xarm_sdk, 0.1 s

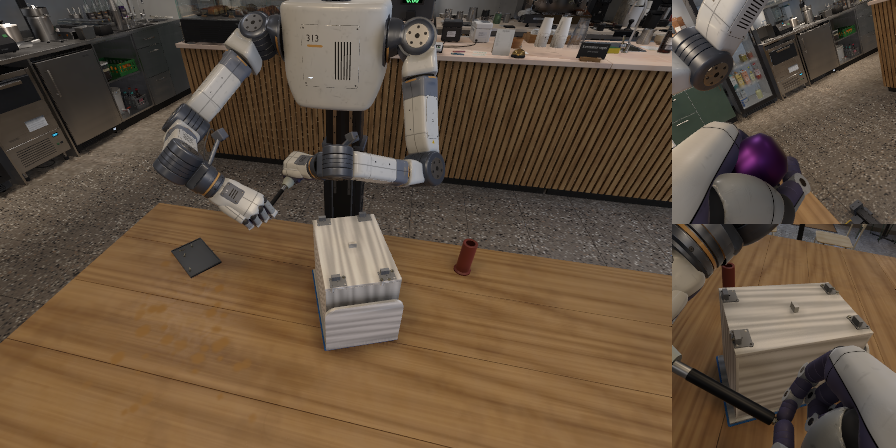R 518 -79 231, -43 12 -90, 27 96 0, 0, tips 18 41 106, 20 53 108, 6 45 63, -10 43 56, -22 42 51. L 329 -44 232, -44 -22 -87, 25 90 -36, 0, tips 36 -65 101, 20 -35 72, 5 -34 71, -9 -32 64, -22 -31 61. Base. Camera 1104 223 712, -77 -16 -62, -21 98 0
right.set_servo_cartesian([518.4, -78.8, 231.3, -180.0, -26.3, 164.1])
right.set_gripper_position(0)
right.move_thumb(17.9, 41.1, 106.3)
right.move_index(19.9, 53.1, 108.3)
right.move_middle(6.1, 44.6, 63.0)
right.move_ring(-10.2, 42.8, 56.0)
right.move_little(-22.3, 42.2, 51.3)
left.set_servo_cartesian([329.2, -43.8, 232.4, -157.8, -19.7, 156.4])
left.set_gripper_position(0)
left.move_thumb(36.4, -65.4, 101.5)
left.move_index(19.8, -34.9, 71.9)
left.move_middle(5.4, -34.0, 70.6)
left.move_ring(-9.3, -31.7, 63.8)
left.move_little(-21.7, -30.8, 61.0)
base.move(0.0, 0.0, 0.0)

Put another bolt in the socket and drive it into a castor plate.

right.set_servo_cartesian([517.4, -78.6, 233.3, -180.0, -26.2, 164.1])
right.move_thumb(19.7, 53.2, 98.1)
right.move_index(21.1, 42.6, 101.3)
right.move_middle(6.1, 44.6, 62.9)
right.move_ring(-10.4, 43.3, 56.5)
right.move_little(-21.8, 41.8, 51.7)
left.set_servo_cartesian([330.2, -43.8, 233.5, -157.9, -19.6, 156.6])
left.move_thumb(33.5, -71.0, 98.2)
left.move_index(22.5, -42.9, 53.9)
left.move_middle(6.4, -45.1, 55.7)
left.move_ring(-10.2, -41.8, 55.0)
left.move_little(-22.5, -41.7, 48.8)
